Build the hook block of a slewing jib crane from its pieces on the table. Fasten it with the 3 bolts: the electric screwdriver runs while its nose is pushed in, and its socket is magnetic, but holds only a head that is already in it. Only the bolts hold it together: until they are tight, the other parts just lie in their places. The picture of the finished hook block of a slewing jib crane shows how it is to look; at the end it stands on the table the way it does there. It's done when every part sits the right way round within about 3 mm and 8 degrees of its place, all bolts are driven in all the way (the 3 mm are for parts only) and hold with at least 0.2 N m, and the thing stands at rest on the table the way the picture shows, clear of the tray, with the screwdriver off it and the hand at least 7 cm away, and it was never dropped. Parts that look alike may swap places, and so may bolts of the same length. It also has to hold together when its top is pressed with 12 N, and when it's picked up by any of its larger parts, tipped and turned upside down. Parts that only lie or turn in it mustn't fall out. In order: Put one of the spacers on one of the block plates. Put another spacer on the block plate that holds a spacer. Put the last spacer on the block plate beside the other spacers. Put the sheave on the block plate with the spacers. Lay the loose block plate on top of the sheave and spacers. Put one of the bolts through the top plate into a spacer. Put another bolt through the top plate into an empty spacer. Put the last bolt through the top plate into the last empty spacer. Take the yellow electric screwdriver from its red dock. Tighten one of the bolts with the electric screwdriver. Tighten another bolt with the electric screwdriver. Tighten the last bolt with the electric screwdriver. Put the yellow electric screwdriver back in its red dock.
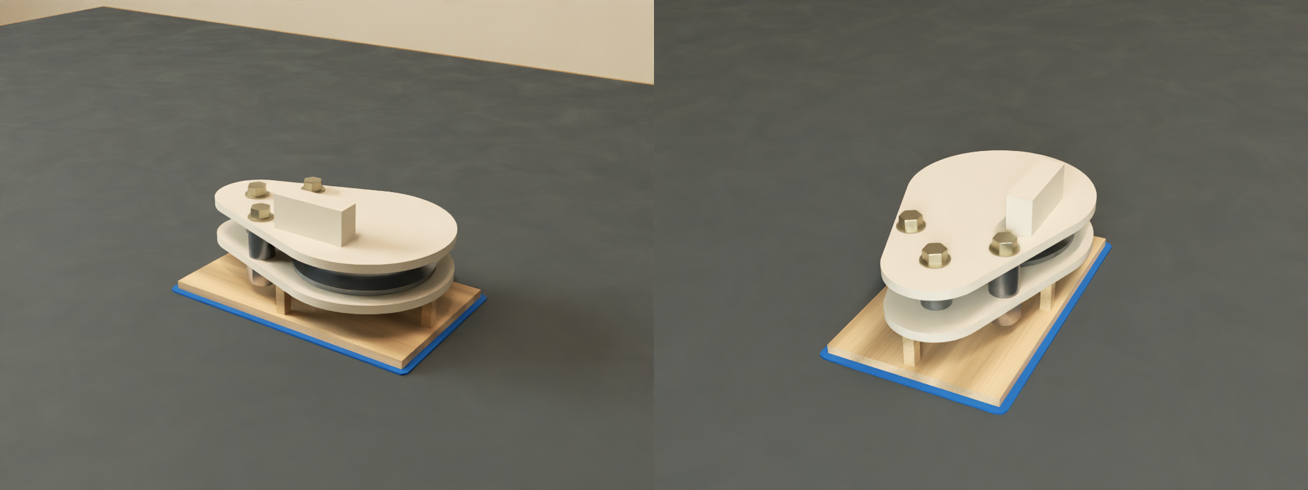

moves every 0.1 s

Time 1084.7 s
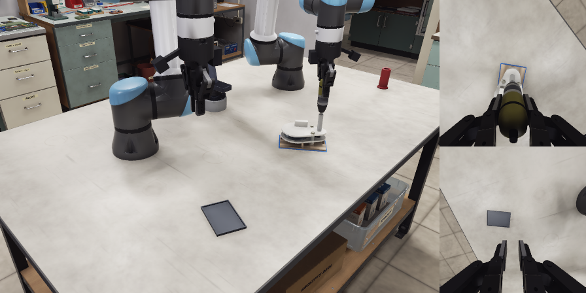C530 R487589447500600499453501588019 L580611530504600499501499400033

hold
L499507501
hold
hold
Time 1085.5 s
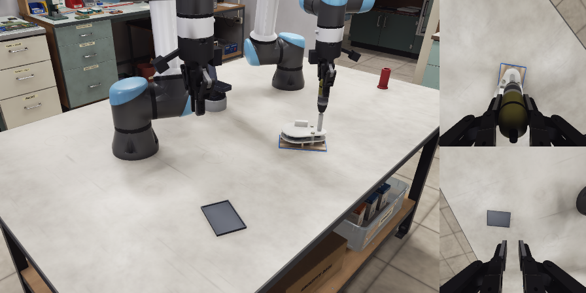C530 R487589447500600499453501588019 L580611530504600499501499400033

hold
hold
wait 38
L499502500
L499497501
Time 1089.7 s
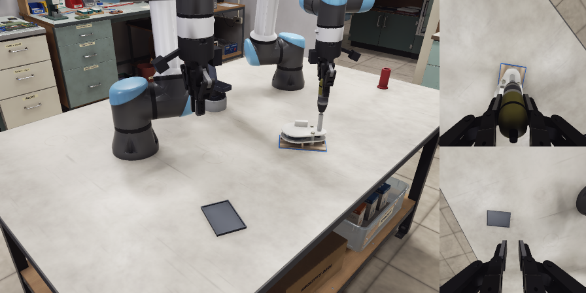C530 R487589447500600499453501588019 L580611530505600499501499400033

L498491503
L496487506500500502500
L493487510
L492493512501501501500
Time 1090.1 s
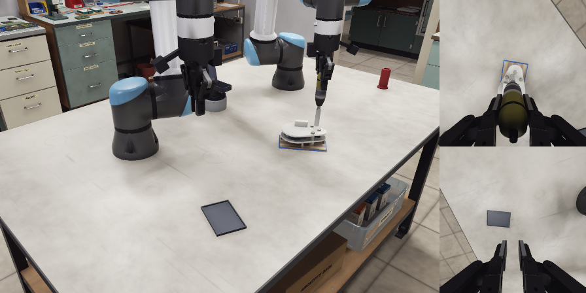C530 R487589447500600499453501588019 L579607532503600499501499400033

L492498512
L494499510
L496498506
L498499502
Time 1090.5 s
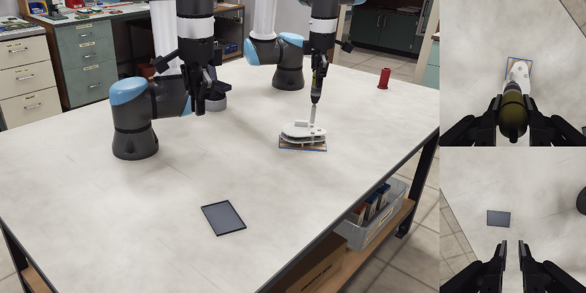C530 R487589447500600499453501588019 L576607537503600499500499400033

hold
hold
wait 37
L501501501499500501500
L502504502
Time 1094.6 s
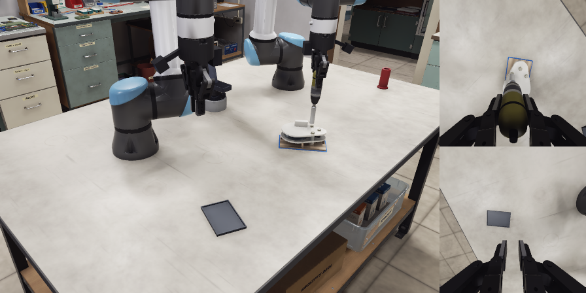C530 R487589447500600499453501588019 L576607537502600499500499400033

L502506501
L501506500
L500506500
L500506500
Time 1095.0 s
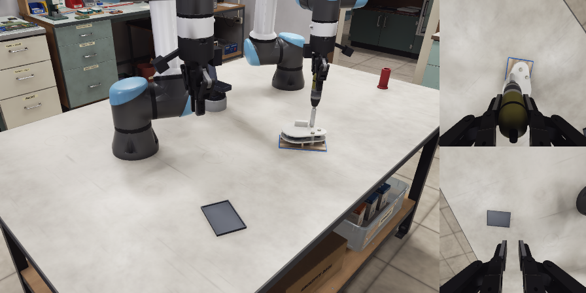C530 R487589447500600499453501588019 L576610537502600499500499400033

L500507500
hold
L500505500
hold
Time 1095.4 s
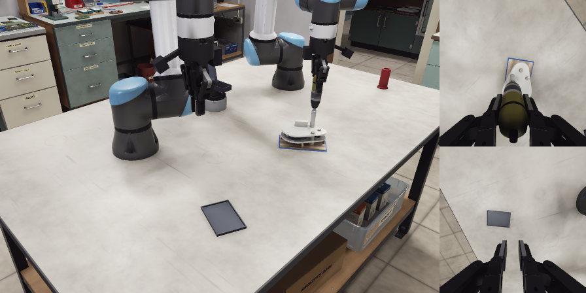C530 R487589447500600499453501588019 L576611537502600499500499400033

L500503500
L500505500
L499506500
hold
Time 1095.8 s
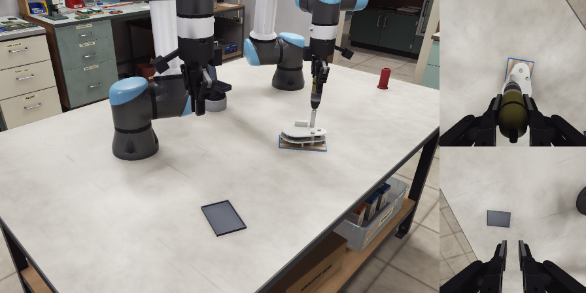C530 R487589447500600499453501588019 L576611537502600499501499400033

L499505500
L500506501
hold
hold
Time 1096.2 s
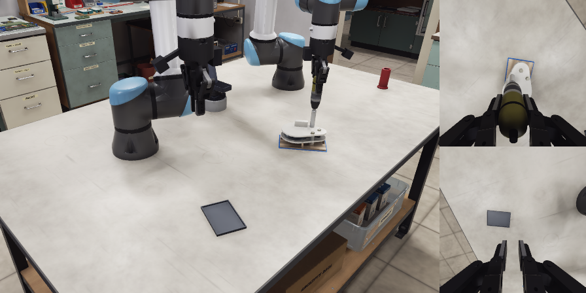C530 R487589447500600499453501588019 L577611537502600498500498400033

L499507500
hold
hold
hold
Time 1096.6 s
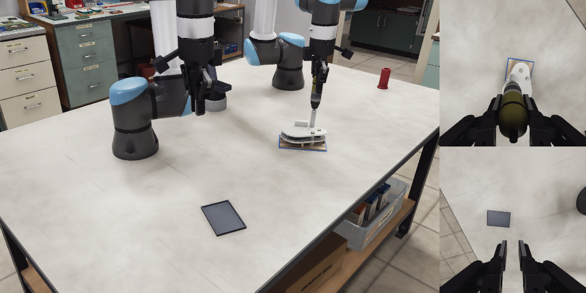C530 R487589447500600499453501588019 L576611537502600499500499400033

hold
hold
L500506500
hold
hold
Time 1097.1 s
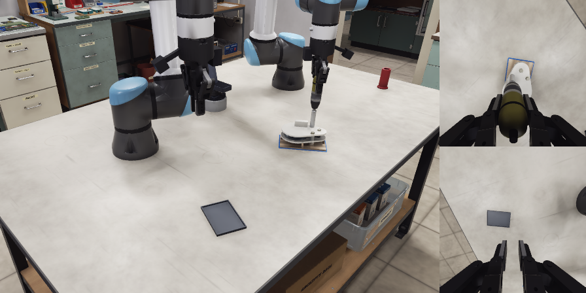C530 R487589447500600499453501588019 L577611537502600499500499400033

hold
hold
hold
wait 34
L499505501
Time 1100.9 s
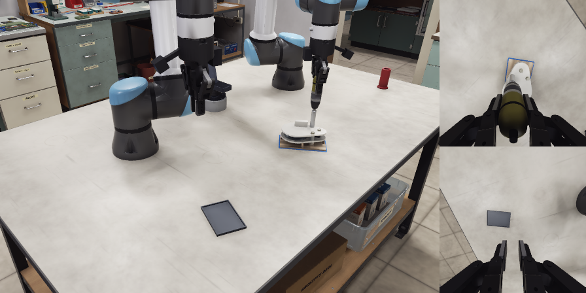C530 R487589447500600499453501588019 L577611537502600499500499400033

L500499501
L499493498
L497488489
L495487480
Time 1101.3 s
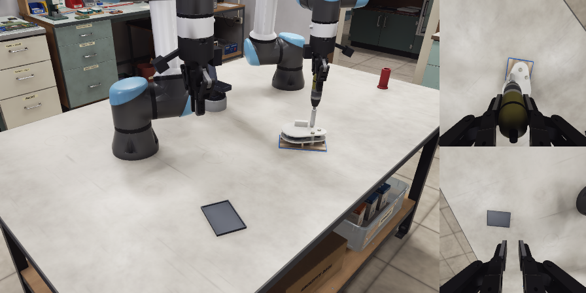C530 R487589447500600499453501588019 L576608534502600500500500400033

L495490474497499501500
L496497478500499500500
L497499482
L498499488
